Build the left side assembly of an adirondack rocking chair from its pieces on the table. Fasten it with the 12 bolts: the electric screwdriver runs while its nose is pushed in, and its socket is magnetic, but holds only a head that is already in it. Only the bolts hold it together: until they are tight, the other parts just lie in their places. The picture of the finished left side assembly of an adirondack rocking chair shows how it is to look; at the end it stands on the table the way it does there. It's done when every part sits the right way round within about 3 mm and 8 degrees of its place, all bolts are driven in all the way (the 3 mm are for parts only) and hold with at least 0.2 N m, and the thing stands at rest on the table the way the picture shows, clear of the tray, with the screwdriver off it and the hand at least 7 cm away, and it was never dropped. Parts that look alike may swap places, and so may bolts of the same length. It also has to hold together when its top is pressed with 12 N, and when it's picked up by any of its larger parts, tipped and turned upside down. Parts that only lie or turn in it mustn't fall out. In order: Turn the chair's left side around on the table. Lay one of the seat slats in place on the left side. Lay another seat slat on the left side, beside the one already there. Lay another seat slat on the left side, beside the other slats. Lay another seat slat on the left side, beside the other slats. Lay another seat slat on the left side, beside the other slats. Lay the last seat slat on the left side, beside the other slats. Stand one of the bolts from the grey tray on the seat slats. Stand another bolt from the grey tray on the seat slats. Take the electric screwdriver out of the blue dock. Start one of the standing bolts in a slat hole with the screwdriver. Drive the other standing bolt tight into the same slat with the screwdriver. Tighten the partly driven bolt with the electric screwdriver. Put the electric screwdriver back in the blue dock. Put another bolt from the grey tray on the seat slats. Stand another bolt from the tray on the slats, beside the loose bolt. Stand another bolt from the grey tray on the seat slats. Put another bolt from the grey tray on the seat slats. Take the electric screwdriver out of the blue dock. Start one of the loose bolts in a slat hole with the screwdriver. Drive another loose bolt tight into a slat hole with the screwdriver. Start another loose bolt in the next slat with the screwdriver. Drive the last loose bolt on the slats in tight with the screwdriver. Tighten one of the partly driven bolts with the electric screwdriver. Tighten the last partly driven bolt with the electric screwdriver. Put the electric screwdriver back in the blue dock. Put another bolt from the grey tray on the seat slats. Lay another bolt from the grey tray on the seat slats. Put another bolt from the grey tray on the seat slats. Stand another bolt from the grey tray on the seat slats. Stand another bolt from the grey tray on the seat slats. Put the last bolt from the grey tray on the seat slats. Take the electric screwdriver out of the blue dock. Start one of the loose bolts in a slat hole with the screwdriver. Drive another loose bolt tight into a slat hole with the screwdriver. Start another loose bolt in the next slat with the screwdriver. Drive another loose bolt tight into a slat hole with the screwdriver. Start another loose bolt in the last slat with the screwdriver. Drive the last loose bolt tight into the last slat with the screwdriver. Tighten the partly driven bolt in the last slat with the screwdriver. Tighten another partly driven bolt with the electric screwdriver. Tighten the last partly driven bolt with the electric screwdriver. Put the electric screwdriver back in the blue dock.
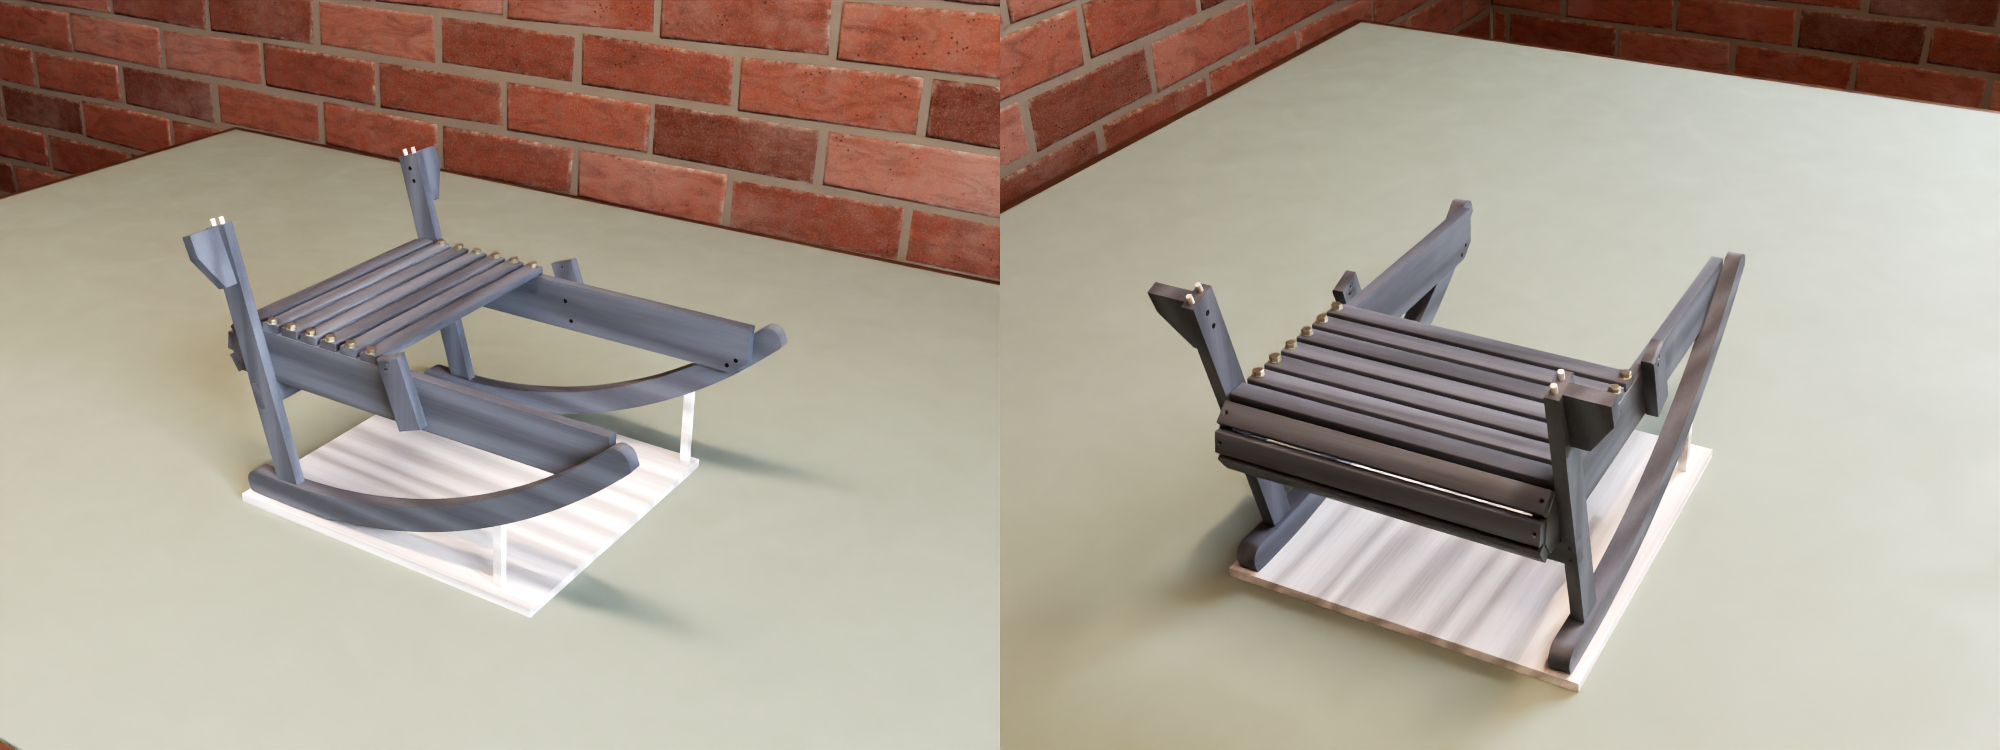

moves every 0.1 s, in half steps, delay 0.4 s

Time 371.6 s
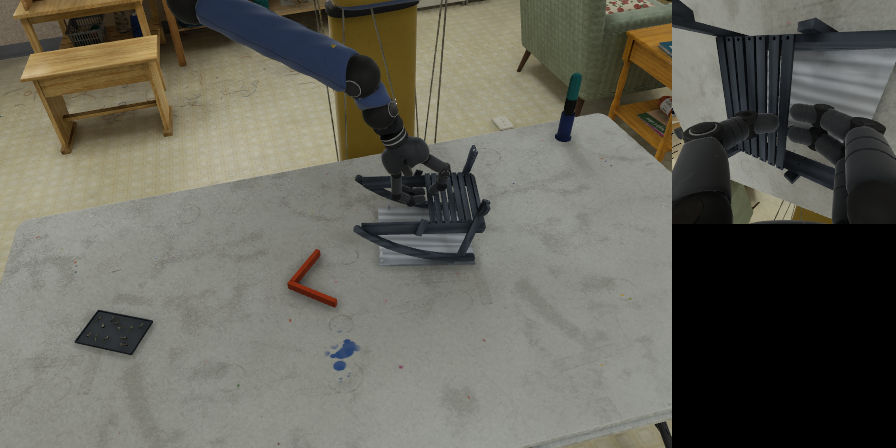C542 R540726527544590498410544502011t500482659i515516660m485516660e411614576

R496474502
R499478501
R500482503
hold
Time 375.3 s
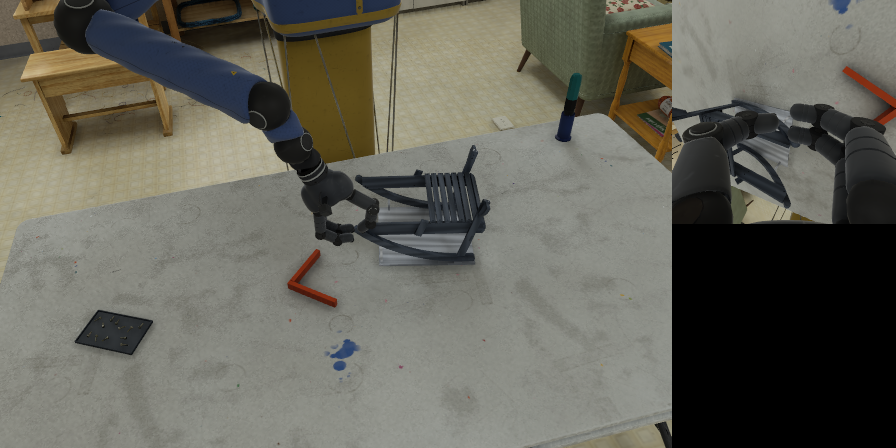C542 R496717486544590499410544502011t500482659i515516660m485516660e366609535

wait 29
R499498501t500495500i500505500m500505500
R492500500t500490500i500509500m500510500
R480502498500502503500
R464506494500504506500t500495500
R447510489499506507500
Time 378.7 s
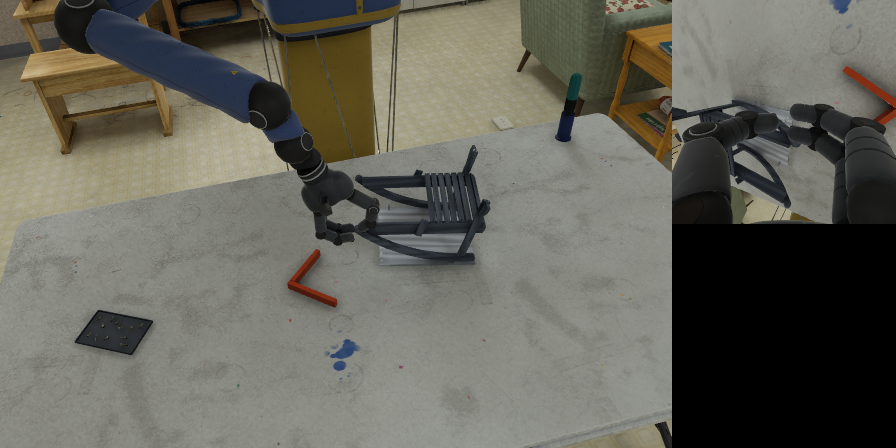C542 R496717486544590499410544502011t500482659i515516660m485516660e366609535

R429514485500508508500i500501500
R416516481500508511500
R409520480500508511500
R405522479500510514500
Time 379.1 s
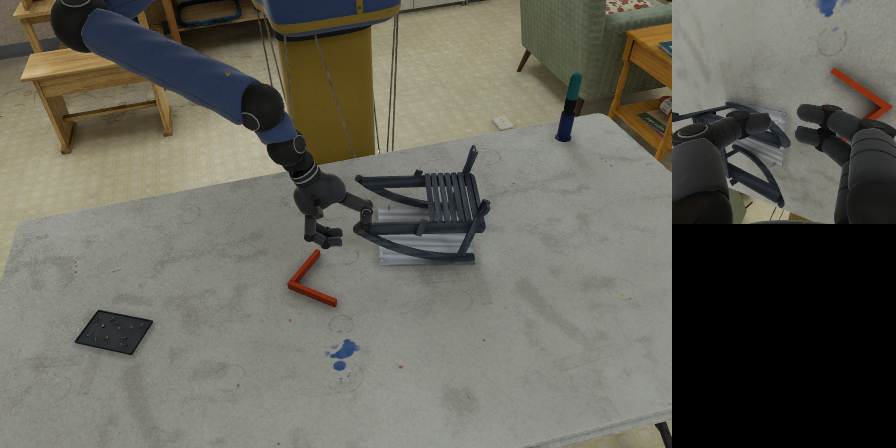C542 R492718485542591498409542503029t500473659i515524660m485525660e364609536

R403522477500510514500e472492515
R403520474499510513500
R405520479499510513500
R408518481500510514500
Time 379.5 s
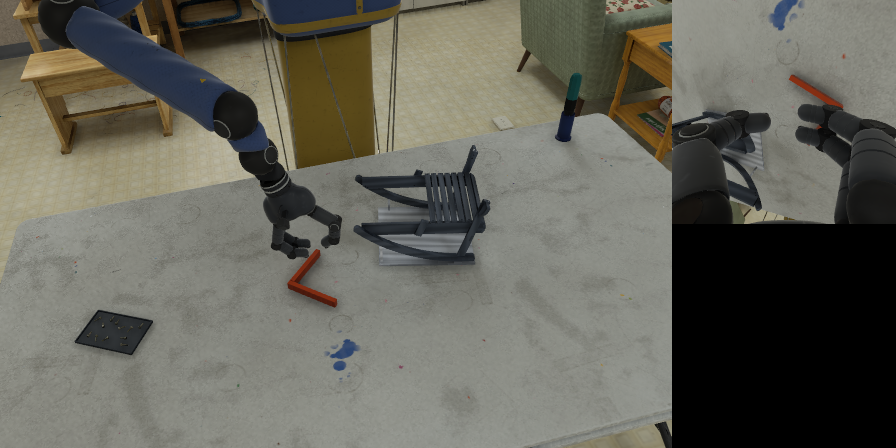C542 R471723480534594496407535510030t500473659i515525660m485526660e357608540

R408520481502510513500
R406520483500510514500e483496512
R403520483500510514500
R405516481499510513500
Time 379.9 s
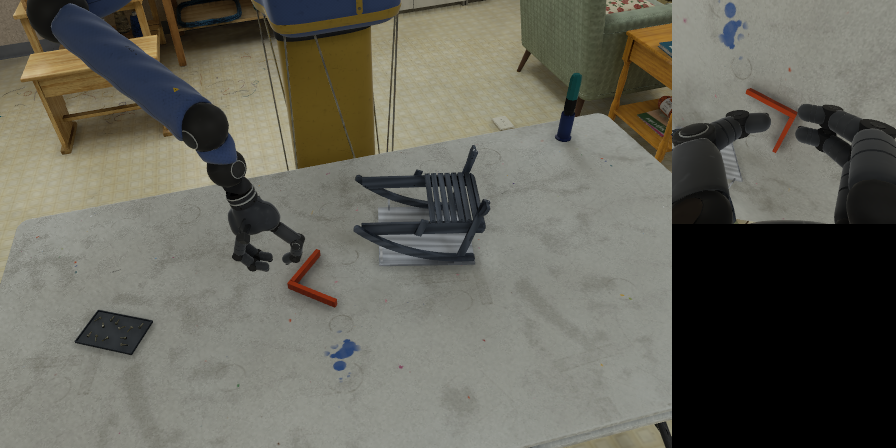C542 R451728476526596494405527516030t500473659i515525660m485526660e350607544

R405518479499510513500
R405518476500510514500
R407518476500510514500
R407518479499510513500e499500501
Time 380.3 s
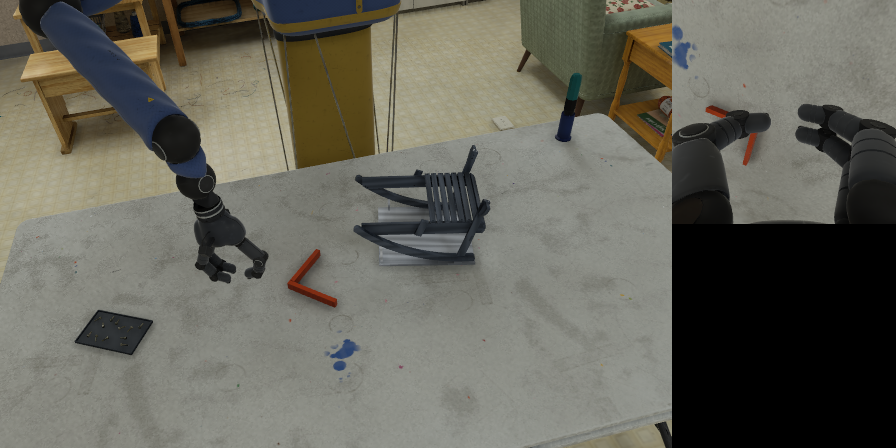C542 R427734471516599493404517524030t500473659i515525660m485526660e345605547

R406520480499510513500
R405520479500510514500
R400522477500510514500
R405518476499510513500
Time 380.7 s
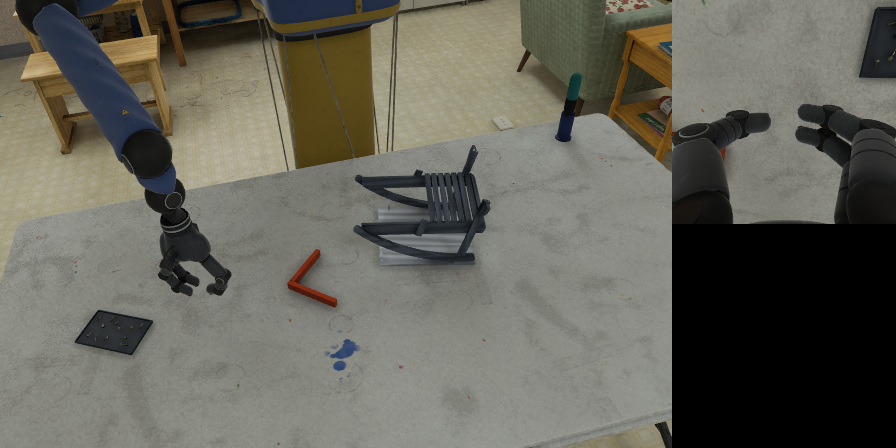C542 R406739466506600493405508532030t500473659i515525660m485526660e342606550

R407518479499508513500
R416516481499508513500
R429514485499508513500
R446510490499506510500
